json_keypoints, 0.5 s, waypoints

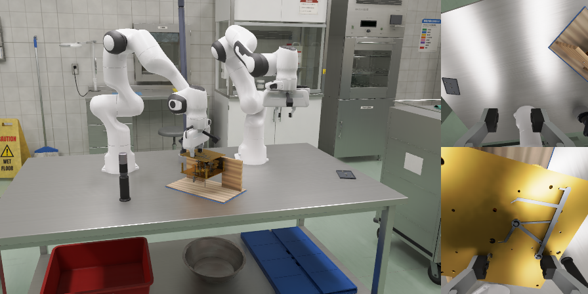R 424 -34 181, 0 -1 -100, 80 -60 0, 61. L 499 341 349, 0 1 -100, -23 -97 -1, 38. Camera 2079 -364 663, -93 25 -26, 25 97 2
{"right": {"points": [424.4, -32.7, 301.2, 392.1, -9.3, 181.0, 456.7, -57.7, 181.4]}, "left": {"points": [499.0, 339.8, 469.1, 492.8, 312.4, 348.9, 506.2, 368.7, 349.3]}}

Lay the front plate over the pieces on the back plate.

{"right": {"points": [423.3, -31.8, 300.6, 395.1, -11.1, 180.4, 451.8, -53.5, 180.7]}, "left": {"points": [499.0, 340.0, 469.2, 492.8, 312.6, 349.0, 506.1, 368.8, 349.4]}}
